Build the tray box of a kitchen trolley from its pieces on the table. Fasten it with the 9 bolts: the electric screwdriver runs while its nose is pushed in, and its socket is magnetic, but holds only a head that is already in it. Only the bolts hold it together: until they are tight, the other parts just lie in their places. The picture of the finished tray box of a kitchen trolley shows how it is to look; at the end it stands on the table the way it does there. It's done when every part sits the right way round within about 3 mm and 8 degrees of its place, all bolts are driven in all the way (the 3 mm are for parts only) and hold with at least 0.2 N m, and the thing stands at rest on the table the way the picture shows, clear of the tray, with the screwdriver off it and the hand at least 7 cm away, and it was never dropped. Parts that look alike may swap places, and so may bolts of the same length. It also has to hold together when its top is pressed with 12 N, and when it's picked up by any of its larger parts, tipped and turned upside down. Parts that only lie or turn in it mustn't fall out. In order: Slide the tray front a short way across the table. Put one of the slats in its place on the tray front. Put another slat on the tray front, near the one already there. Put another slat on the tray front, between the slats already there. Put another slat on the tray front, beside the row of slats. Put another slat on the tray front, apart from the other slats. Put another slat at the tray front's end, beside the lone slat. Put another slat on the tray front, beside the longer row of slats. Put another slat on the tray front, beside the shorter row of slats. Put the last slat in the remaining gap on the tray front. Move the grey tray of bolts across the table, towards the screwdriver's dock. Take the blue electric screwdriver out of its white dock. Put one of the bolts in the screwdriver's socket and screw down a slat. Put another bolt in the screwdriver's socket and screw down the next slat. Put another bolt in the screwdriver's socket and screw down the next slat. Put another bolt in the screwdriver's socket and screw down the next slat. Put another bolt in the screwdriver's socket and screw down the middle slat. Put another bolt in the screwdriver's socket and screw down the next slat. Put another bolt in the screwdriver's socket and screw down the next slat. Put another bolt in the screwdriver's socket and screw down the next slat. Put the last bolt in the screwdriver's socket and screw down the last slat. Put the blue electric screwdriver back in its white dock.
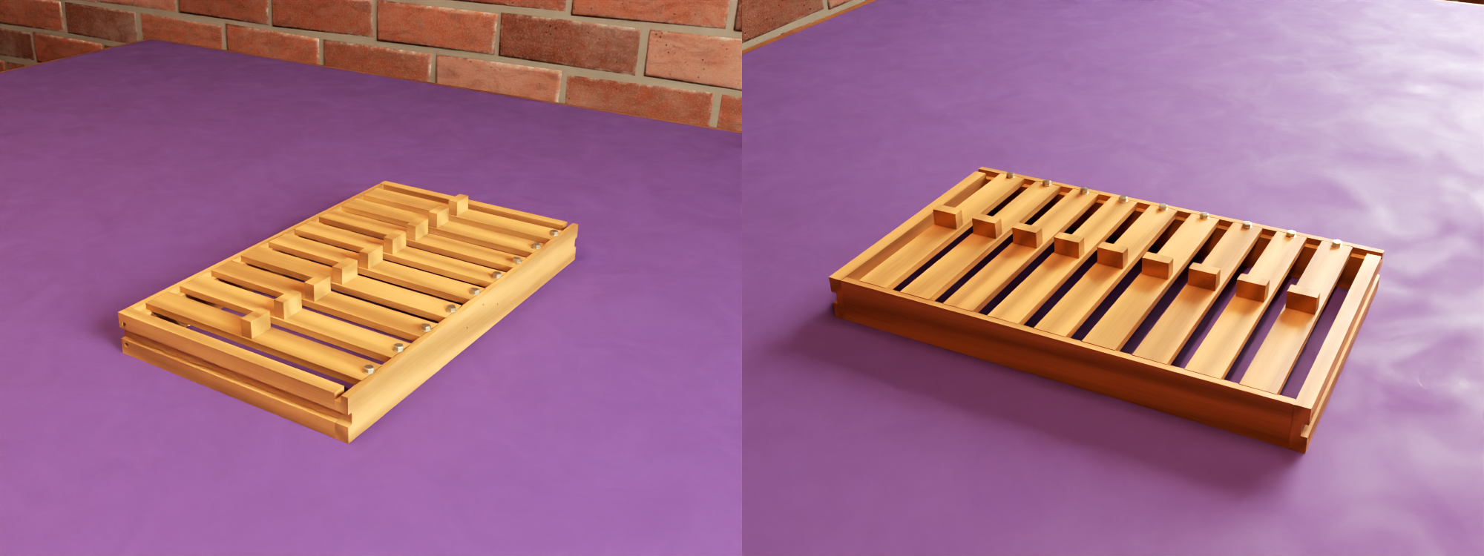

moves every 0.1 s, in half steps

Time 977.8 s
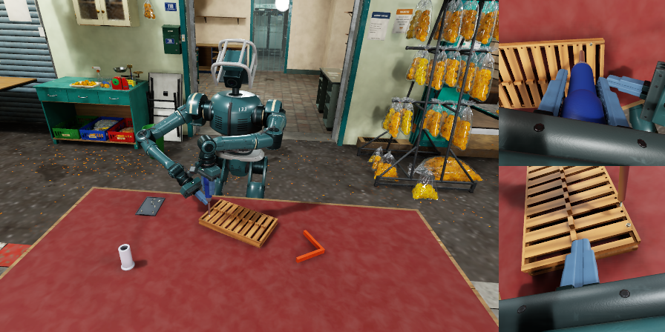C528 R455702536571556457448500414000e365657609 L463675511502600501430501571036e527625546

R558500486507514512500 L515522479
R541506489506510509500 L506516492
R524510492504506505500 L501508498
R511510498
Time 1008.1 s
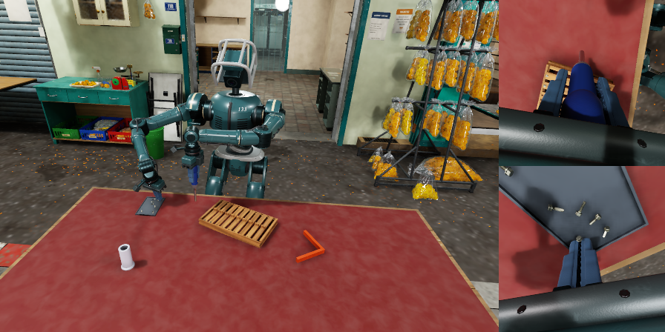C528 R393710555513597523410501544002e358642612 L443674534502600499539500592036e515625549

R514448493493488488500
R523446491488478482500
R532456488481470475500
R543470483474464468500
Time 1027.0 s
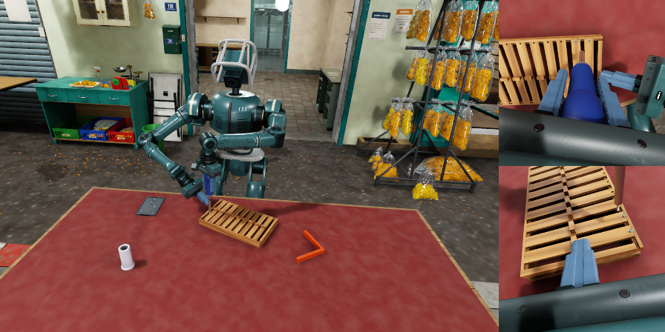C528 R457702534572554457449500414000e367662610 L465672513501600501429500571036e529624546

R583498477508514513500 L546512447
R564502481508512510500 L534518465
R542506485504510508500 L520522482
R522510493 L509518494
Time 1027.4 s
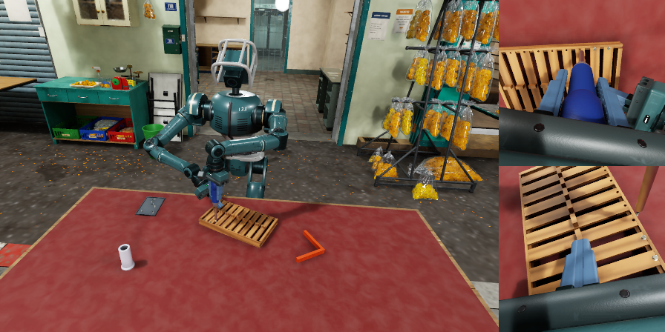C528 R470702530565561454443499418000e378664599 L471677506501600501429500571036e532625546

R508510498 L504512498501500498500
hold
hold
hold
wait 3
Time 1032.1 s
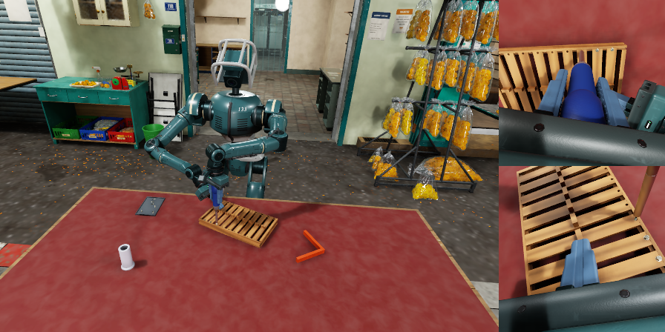C528 R471703530565561454443499418000e379666599 L471680506502600501429500571036e532627546

L500502500
L500502500
L500502500
L498502499
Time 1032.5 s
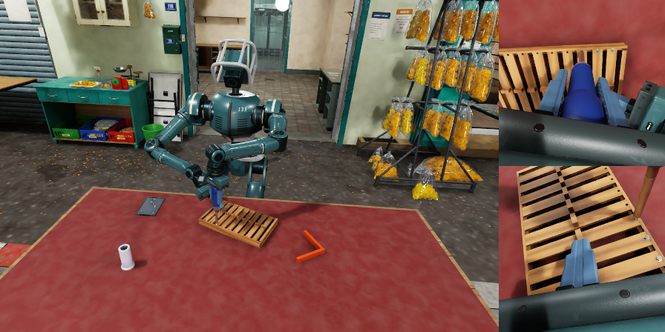C528 R471703530565561454443499418000e379666599 L471681506502600501429500571036e532628546

L498502499
L499502502
L501502503
L500498500
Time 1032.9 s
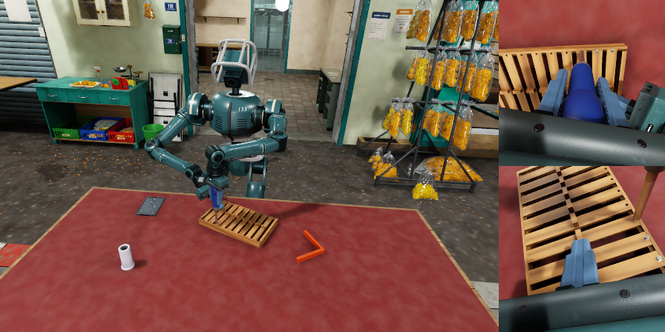C528 R471703530565561454443499418000e379666599 L471682506502600501429501571036e532628546

hold
hold
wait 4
L502498501
L503500499
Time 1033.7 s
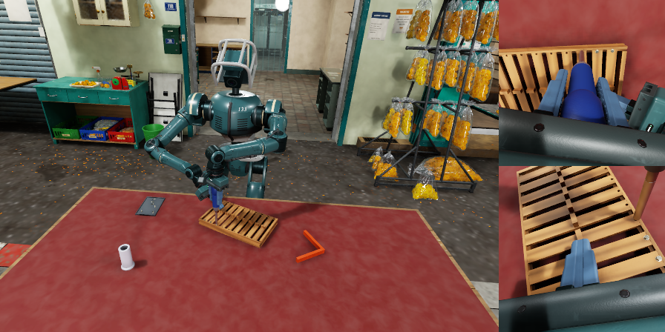C528 R471703530565561454443499418000e379666599 L471682506502600501429500571036e532628546

L504500498
L500500500
L496500502498500499500
L494500505
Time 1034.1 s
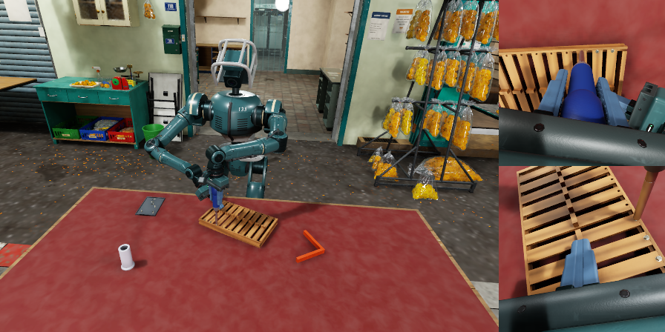C528 R471703530565561454443499418000e379666599 L471682506502600501429500571036e532628546

L493500503
L497500501
L499500497
L506500495
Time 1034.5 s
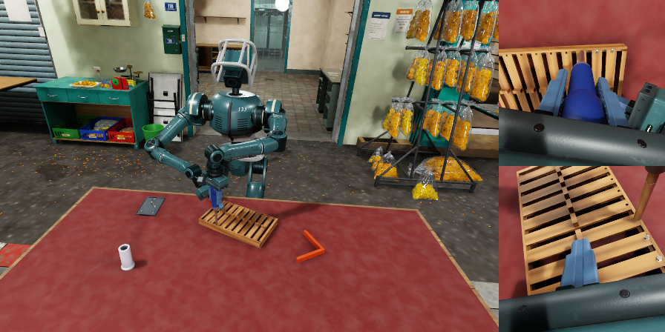C528 R471703530565561454443499418000e379666599 L471682506503600501429501571036e532628546

L507500497
L504500501
L499500504
L497500505
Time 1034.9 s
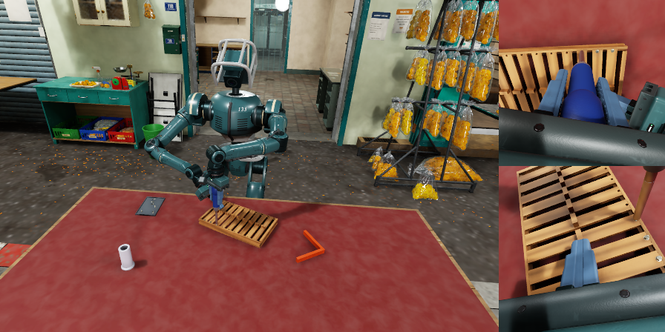C528 R471703530565561454443499418000e379666599 L471682506501600501429500571036e533628546

L495500504
L497500501
L501500498
hold
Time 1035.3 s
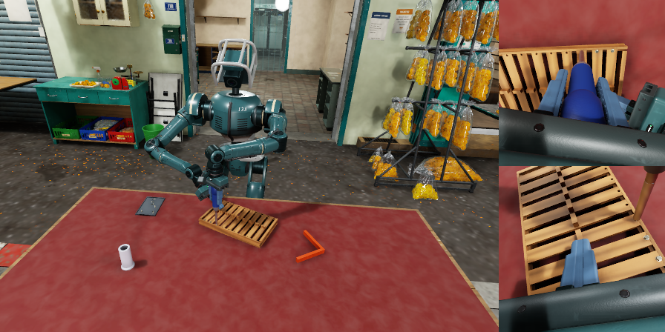C528 R471703530565561454443499418000e379666599 L471682506502600501429501571036e532628546

L501500498
hold
hold
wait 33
L500506500
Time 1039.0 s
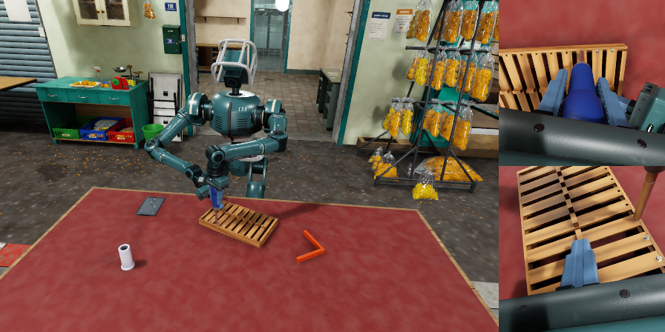C528 R471703530565561454443499418000e379666599 L471682506502600501429501571036e532628546

L501510498
L501512498
L499514497
L501514498
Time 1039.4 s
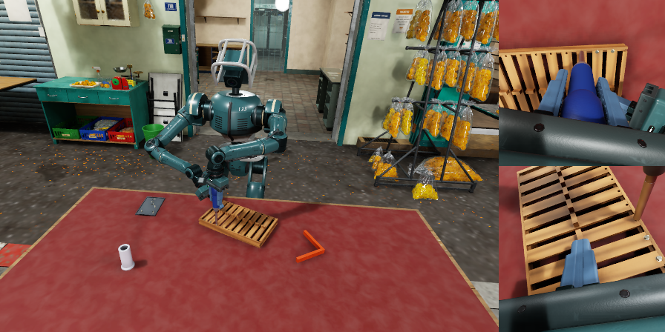C528 R471703530565561454443499418000e379666599 L471682506502600501429500571036e532629546

L501514498
hold
L501514498
hold
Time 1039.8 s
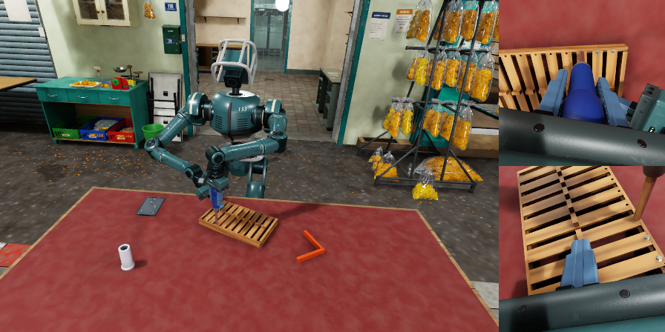C528 R471703531565561454443499418000e379666599 L471683506502600501429500571036e532629546

L501516498
hold
hold
hold
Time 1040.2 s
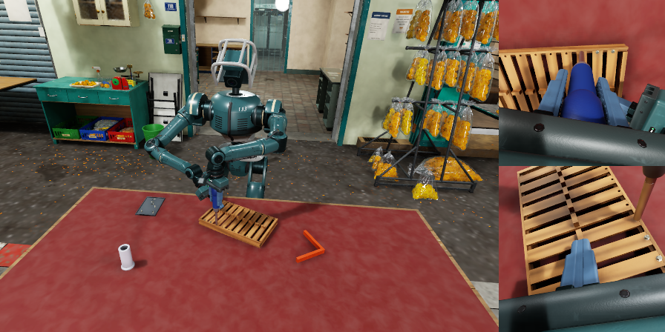C528 R471703531565561454443499418000e379666599 L471683506502600501429500571036e532629546

hold
L501516498
hold
hold
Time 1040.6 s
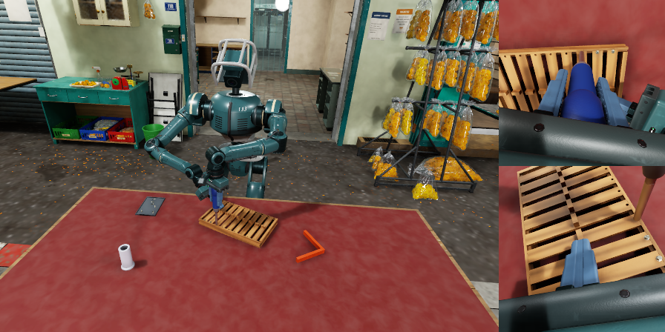C528 R471703531565561454443499418000e379666599 L471683506502600501429500571036e532629546

hold
L501516498
hold
hold
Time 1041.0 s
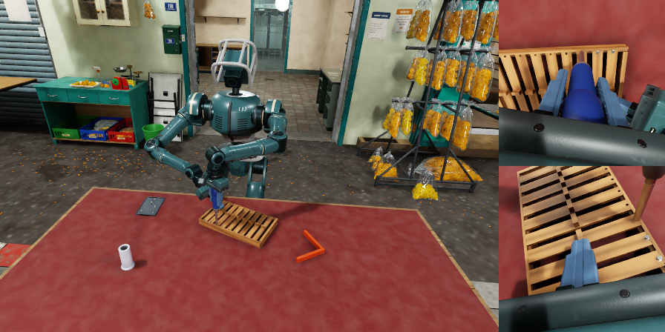C528 R471703531565561454443499418000e379666599 L471683506502600501429501571036e532629546

L501516498
hold
hold
L501516498
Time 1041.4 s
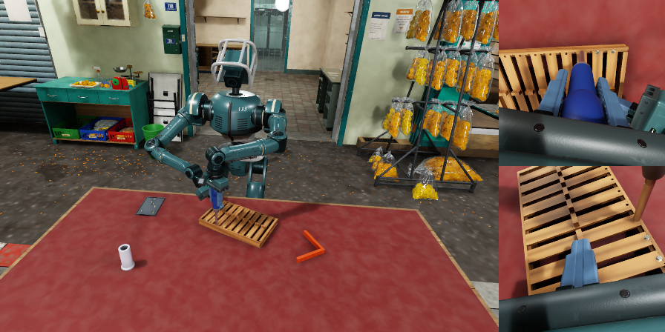C528 R471703531565561454443499418000e379666599 L471683506502600501429501571036e532629546

hold
hold
L501516498
hold
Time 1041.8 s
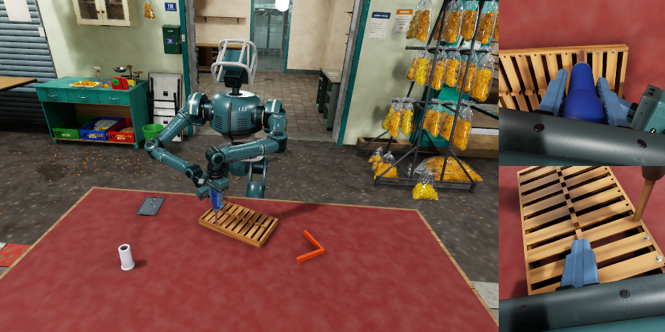C528 R471703531565561454443499418000e379666599 L471683506502600501429501571036e532629546

hold
L501516498
hold
L501516498
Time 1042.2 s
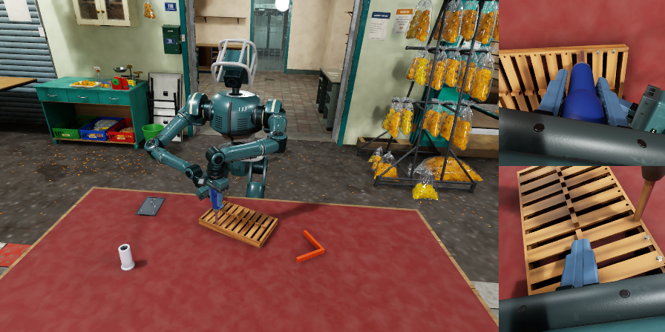C528 R471703531565561454443499418000e379666599 L471684506502600501429500571036e532629546

hold
hold
L501516498
hold
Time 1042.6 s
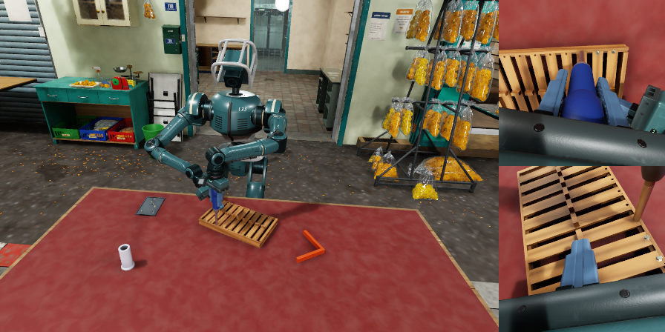C528 R471703531565561454443499418000e379666599 L471684506502600501429500571036e532629546

hold
hold
L501516498
hold
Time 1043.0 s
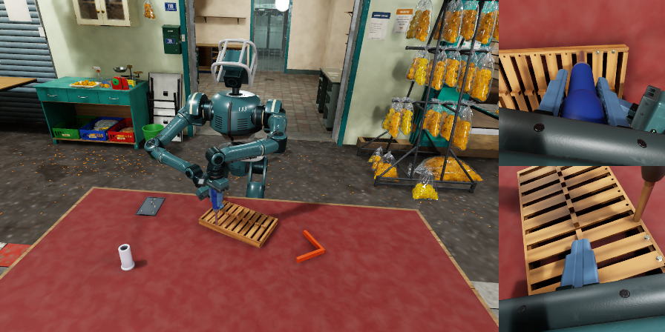C528 R471703531565561454443499418000e379666599 L471684506502600501429501571036e532629546

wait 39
R499504497 L501514498
R499510497 L501508498
R499516497 L501504498
R500516500 L501500498
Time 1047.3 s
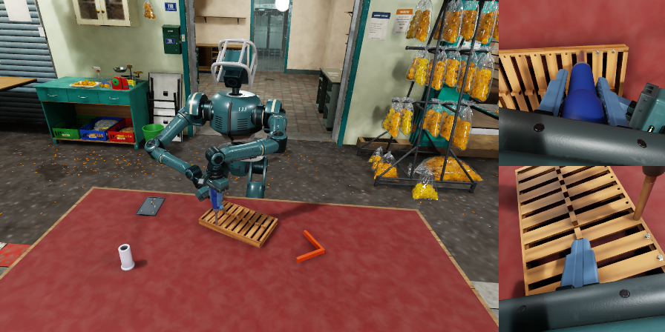C528 R471705530565561454443499418000e379666599 L471683506502600501429501571036e532629546

R500510500 L501498498
L501496498
L499494497
R497510501 L499490497
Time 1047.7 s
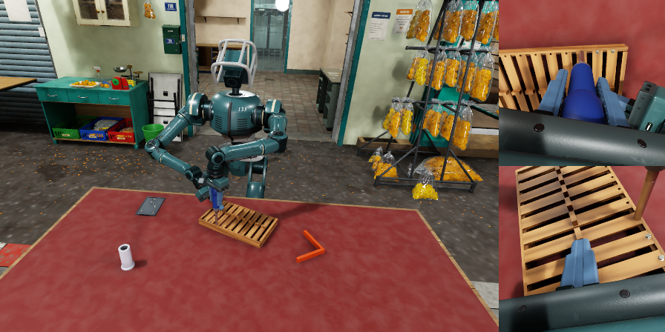C528 R471705530565560454443499418000e379666599 L471683506502600501429500571036e532629546

L499484497
L501478498
R499508502 L500478500
R499502502 L499476502
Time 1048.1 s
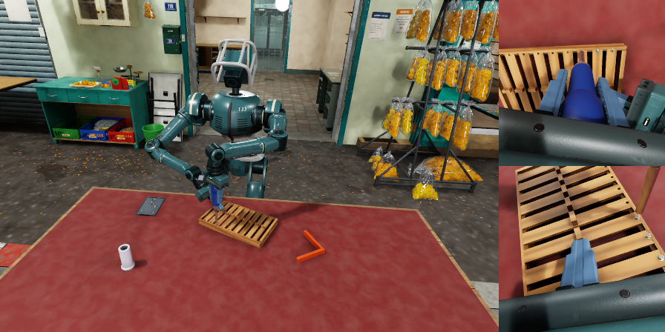C528 R471705530565560454443499418000e379666600 L471679506502600501429501571036e532627546

R499494502 L497478501
R497488501
R492480502501498503500 L500496500
R479478505500496510500
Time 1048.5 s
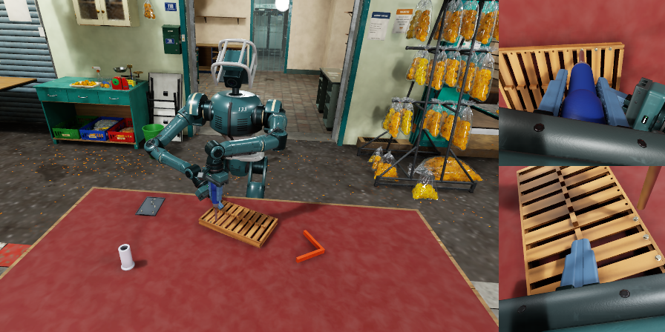C528 R470702531565561455443499418000e378665599 L471677506502600501429501571036e532626546

R457480510498494521514
R432486514497490532510 L500498500
R413494518497484539500
R403500521498480545500
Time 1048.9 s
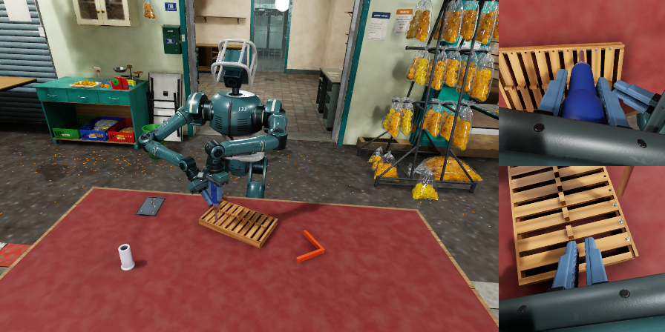C528 R457699533554573458451486414010e371656601 L471677506502600501429501571036e532626546

R399504523499478548500e462442513 L499496502500502500500
R394504524502478547500 L495488507500508500500
R388504523505476547500 L487480515500516500500
R391506522507474546500 L476478528500528500500
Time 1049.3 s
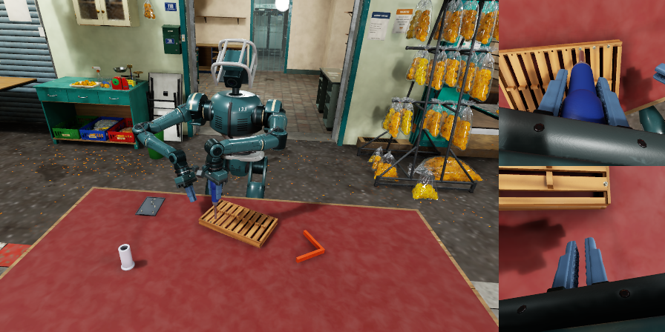C528 R435699538532588465473474407010e363645605 L470674507502600501434501575036e532625546

R392506523508474544500 L466482540500542500500
R393506526511472544500 L456488550500556500500
R389504528511472544500 L449492557500564500500
R390502527514472543500 L447494561500566500500
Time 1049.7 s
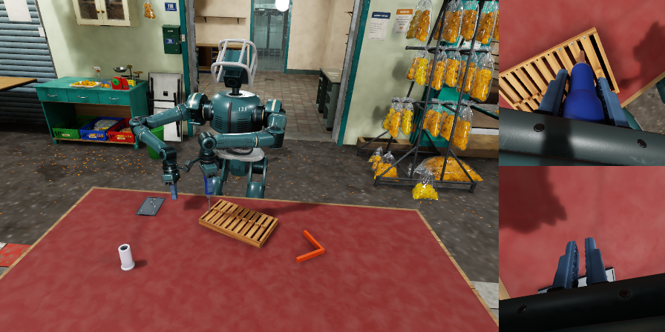C528 R412699543507597476501476403010e359638609 L461672516502600500467501594036e528623546

R393504526518472541500e488472514 L447496561502564501500
R394506524519472540500 L448496562502564501500
R403514521518474534500 L452498559500562500500
R420528518515480527500 L456502554500558500500
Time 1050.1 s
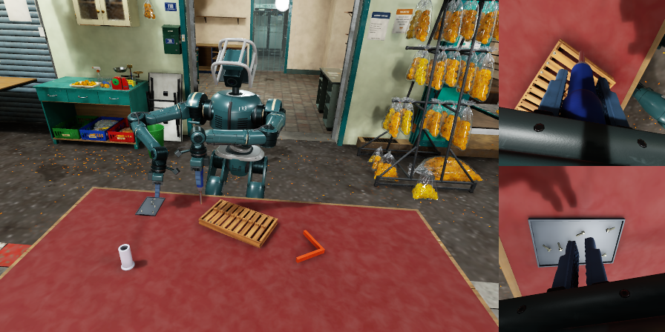C528 R391700547483598488526492404010e356634612 L450672528502600499514501599036e521623547

R446536512511486520500 L465504541500546500500
R469540506507492512500 L476506528501530503500
R486536503504496505500 L487504515501516503500
R497524501 L494502505500508500500
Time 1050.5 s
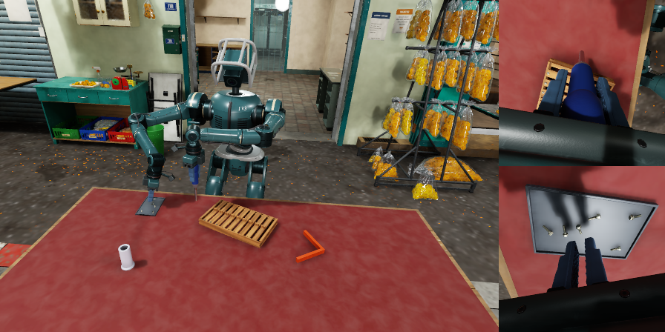C528 R383708549475596492533501406010e357636612 L444673534501600499538501592036e517624548

R500512500 L498500503
hold
R500502500
hold
hold
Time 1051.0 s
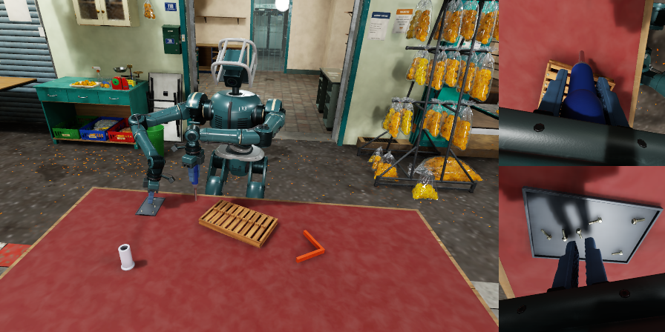C528 R383709549475596492533501406010e357637611 L444673534501600499540501592036e516624548

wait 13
R502506501
R502510501
R500510500
R500508500
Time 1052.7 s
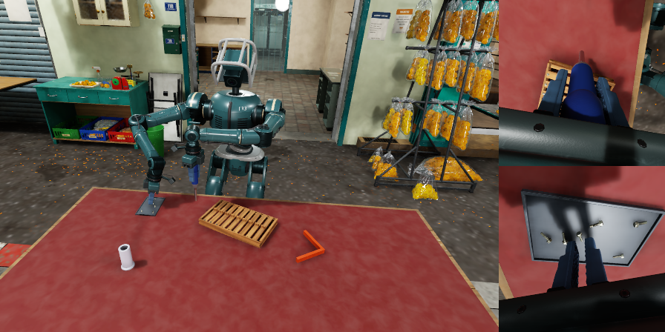C528 R383711549475596492533501406010e357638611 L444673534501600499540501592036e516624548

R500508500
R500508500
R500506500
R500504500
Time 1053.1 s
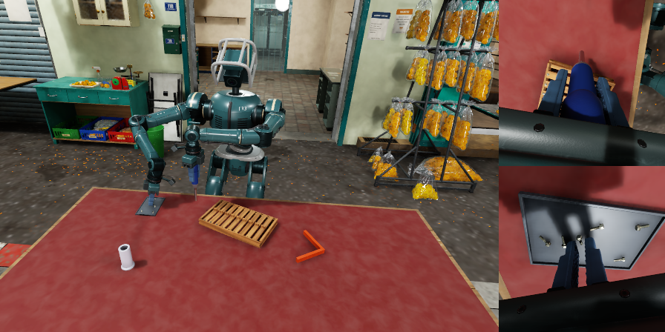C528 R383713549475596492533501406010e358638611 L444673534501600499540501592036e516624548

R500504500
R500504500
R502504501
R500500500
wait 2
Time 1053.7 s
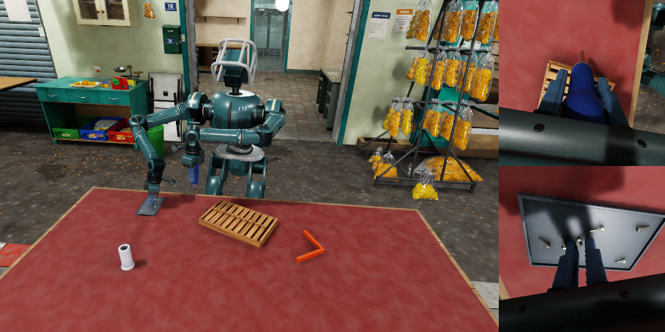C528 R383713549475596492533501406010e358639611 L444673534501600499540501592036e516624548

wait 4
R499500502500500500490
hold
R502500501
hold
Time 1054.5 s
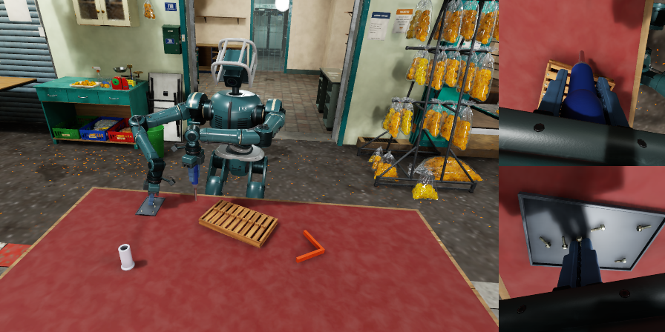C528 R383713549475596492533501406002e358639611 L444673534501600499540501592036e516624548

hold
hold
hold
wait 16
R500494500
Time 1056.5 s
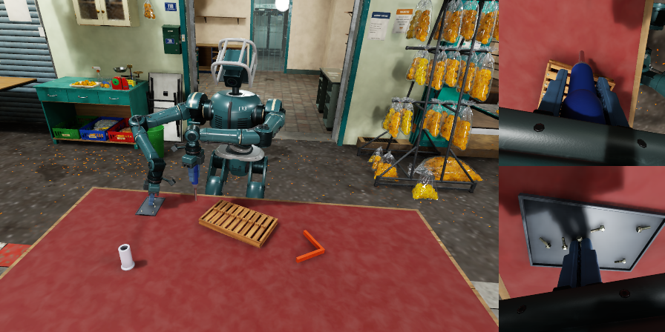C528 R383713549475596492533501406002e358639611 L444673534501600499540501592036e516624548

R502484501
R504466501499502497500
R510452500496504492500
R527446496491510482500
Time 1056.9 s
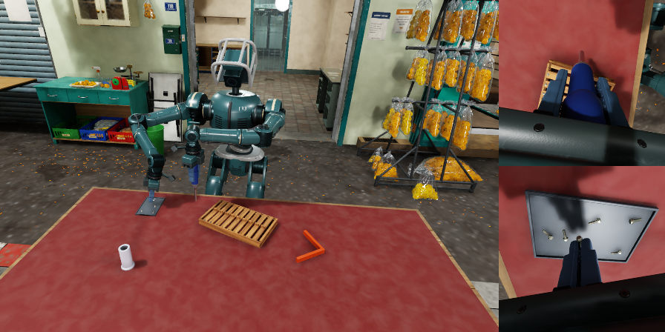C528 R384707549477597491532499405002e356636613 L444673534501600499540501592036e516624548

R543450493489514470500
R558464489487520459500
R569476487483524450500
R574488487483528443500
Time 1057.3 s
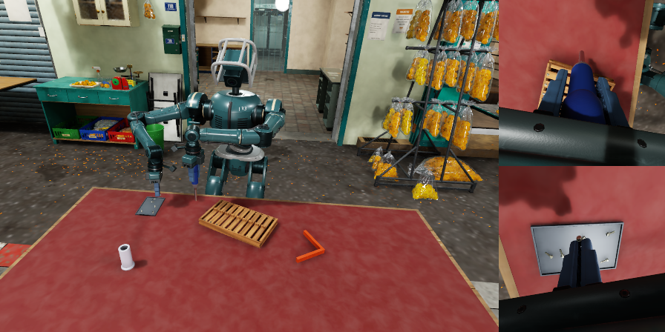C528 R395699547503598483516482403002e354635618 L444673534501600499540501592036e516624548

R577494487486528439500
R577496487488526439500
R578494485491524438500
R578496485497522437500
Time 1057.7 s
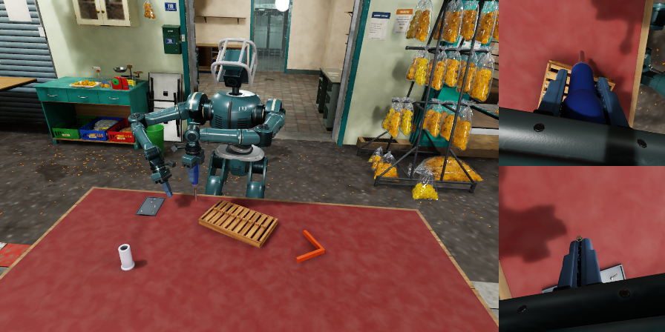C528 R410698545540586470486474405002e353640623 L444673534501600499540501592036e516624548

R578498485500520437500
R577502487502518436500
R574506490504516437500
R564518491503512446500
